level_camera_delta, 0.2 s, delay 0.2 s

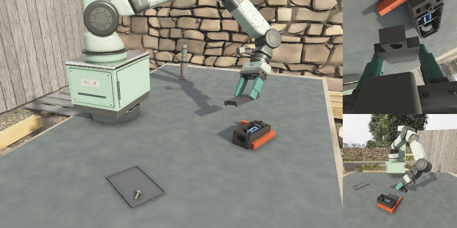R 260 355 988, -42 76 -50, 53 -25 -81, 60. Camera 476, 0 40 92, 100 1 0

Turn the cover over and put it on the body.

R509523481517479523490
